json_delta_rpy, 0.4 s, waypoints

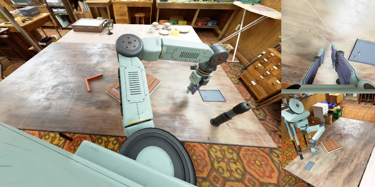R 675 -157 820, -1 1 -100, 50 -86 -1, 20. Base. Head 19 53. Camera 226 23 1287, 56 19 -80, 32 -95 0

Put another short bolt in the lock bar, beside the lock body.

{"arm": {"position": {"x": 39.6, "y": -96.4, "z": -9.2}, "rotation": {"roll": -0.2, "pitch": -0.5, "yaw": 2.4}}}
